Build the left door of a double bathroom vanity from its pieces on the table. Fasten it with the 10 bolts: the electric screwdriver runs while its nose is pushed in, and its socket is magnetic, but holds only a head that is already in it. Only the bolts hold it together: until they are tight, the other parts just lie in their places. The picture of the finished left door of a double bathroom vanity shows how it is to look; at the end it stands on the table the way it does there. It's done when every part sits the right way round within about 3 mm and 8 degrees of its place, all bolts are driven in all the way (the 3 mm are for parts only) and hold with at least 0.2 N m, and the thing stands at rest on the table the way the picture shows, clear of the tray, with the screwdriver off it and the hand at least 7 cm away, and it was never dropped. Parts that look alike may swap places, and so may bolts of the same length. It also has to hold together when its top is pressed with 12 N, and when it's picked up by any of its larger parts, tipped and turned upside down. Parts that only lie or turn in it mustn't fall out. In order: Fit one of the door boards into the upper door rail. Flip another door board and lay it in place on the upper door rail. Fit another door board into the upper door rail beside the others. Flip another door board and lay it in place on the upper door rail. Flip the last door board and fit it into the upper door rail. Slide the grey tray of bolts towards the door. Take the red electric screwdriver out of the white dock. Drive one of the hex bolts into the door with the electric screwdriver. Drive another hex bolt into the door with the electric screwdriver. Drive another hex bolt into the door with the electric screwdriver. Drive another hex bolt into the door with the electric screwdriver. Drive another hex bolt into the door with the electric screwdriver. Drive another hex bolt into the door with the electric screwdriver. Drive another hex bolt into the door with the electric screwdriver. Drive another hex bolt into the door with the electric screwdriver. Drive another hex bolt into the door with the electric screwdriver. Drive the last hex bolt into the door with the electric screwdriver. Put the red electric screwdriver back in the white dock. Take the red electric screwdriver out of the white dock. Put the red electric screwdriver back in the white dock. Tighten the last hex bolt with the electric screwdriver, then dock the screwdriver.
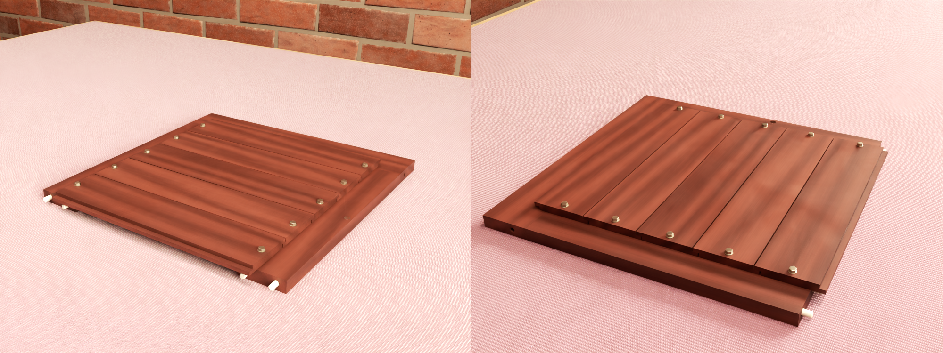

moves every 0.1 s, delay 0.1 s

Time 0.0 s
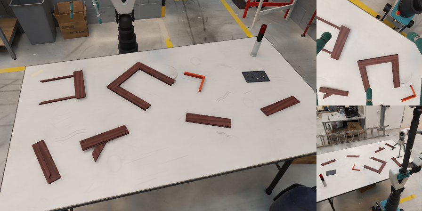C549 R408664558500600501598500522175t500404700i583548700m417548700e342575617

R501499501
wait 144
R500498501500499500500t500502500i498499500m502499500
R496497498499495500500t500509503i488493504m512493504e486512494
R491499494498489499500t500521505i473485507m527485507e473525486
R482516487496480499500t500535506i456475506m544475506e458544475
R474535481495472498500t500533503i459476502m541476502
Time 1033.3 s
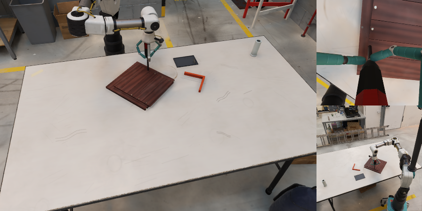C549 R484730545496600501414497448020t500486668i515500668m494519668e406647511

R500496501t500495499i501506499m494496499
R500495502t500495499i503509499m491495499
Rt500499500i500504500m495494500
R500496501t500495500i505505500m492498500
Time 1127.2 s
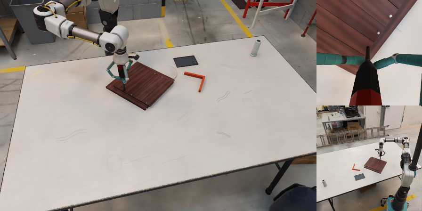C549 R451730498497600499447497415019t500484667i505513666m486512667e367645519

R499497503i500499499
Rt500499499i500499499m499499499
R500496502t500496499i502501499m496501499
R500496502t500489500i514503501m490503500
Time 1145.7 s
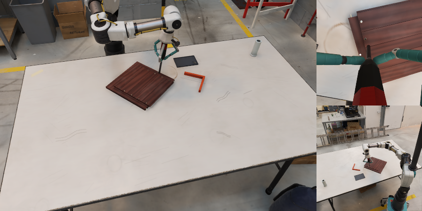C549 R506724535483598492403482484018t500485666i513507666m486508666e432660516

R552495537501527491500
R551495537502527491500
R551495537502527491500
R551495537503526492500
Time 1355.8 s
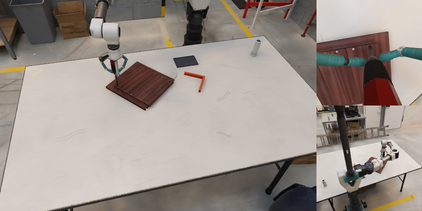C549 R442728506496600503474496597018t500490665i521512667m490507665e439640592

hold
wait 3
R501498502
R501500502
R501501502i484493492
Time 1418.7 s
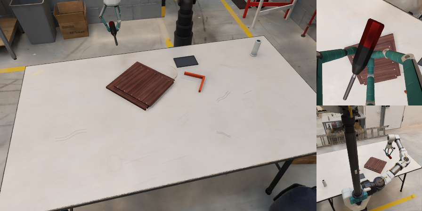C549 R442680548500600496599500512019t500465699i510503696m500504698e430630638

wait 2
B500507500
B500521501
B499538502
B499550502
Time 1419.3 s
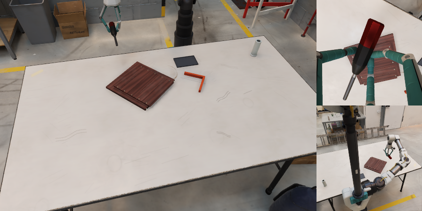C549 R444682548501600496599499511019t500465699i510503696m500504698e437630639

B499555502
R512490505 B500551502
B500537502
B500517501
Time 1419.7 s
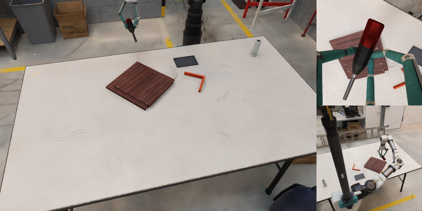C549 R474677555498600495599502513019t500465699i510503696m500504698e458630644

hold
hold
hold
hold
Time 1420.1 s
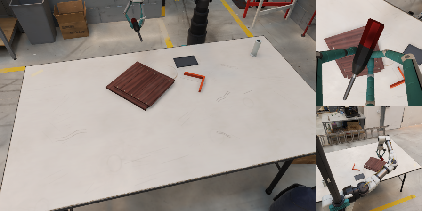C549 R469681554500600496599500512019t500465699i510503696m500504698e458631644

hold
hold
hold
hold
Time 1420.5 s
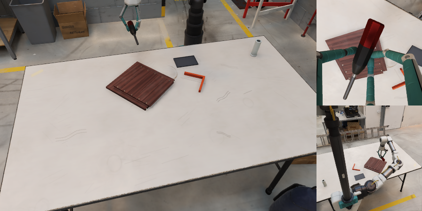C549 R470680554500600495599500512019t500465699i509503696m500504698e458629644

Ri487480491
hold
hold
hold
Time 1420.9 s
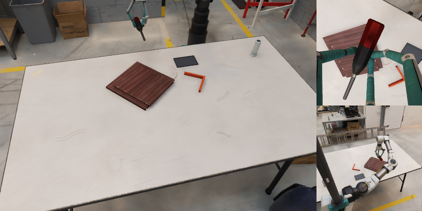C549 R471680554500600496599500512019t500465699i509503696m500504698e457630644

hold
R522485507 B500502500
hold
R505493505500500501500
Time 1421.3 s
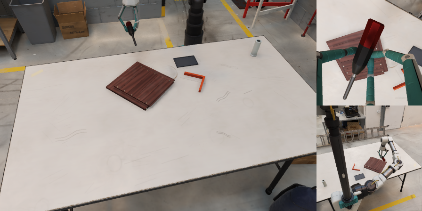C549 R468682553501600496599500512019t500465699i509503696m500504698e457630644

hold
R482509496
hold
hold
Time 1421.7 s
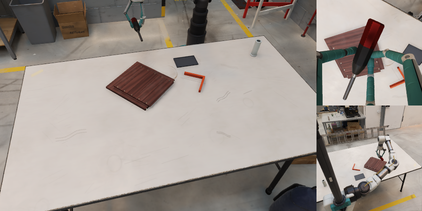C549 R470680554500600496599500512019t500465699i509503696m500504698e457630644

hold
hold
hold
hold
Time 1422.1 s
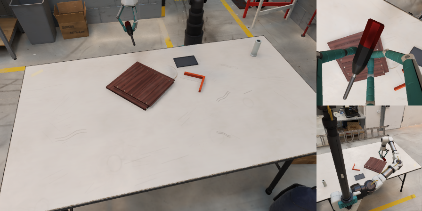C549 R465682553501600496599499512019t500465699i509503696m500504698e456630644

hold
hold
hold
hold
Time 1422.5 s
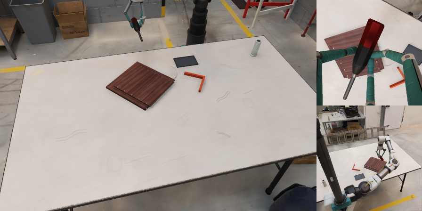C549 R472679555499600496599501512019t500465699i509503696m500504698e458630644

hold
hold
hold
hold
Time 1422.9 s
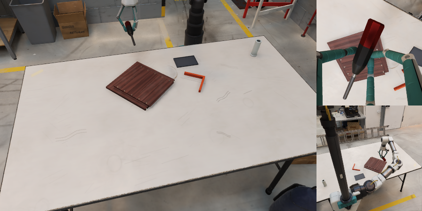C549 R465682553501600497599499512019t500465699i509503696m500504698e456630644

hold
hold
hold
hold
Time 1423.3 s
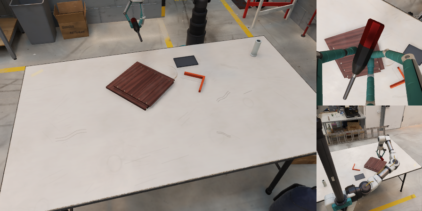C549 R472679555499600496599501512019t500465699i509503696m500504698e458630644

hold
hold
hold
hold
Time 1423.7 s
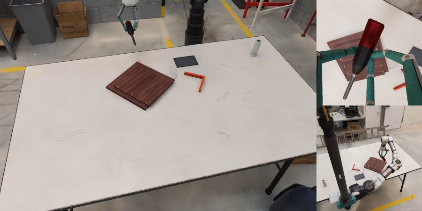C549 R465682553501600497599499512019t500465699i509503696m500504698e456630644

hold
hold
hold
hold
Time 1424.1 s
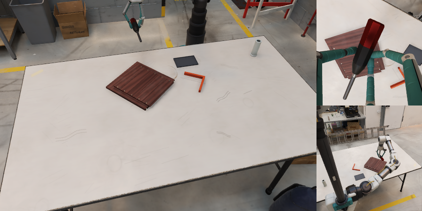C549 R472679555499600496599501513019t500465699i509503696m500504698e458630644

hold
hold
hold
hold
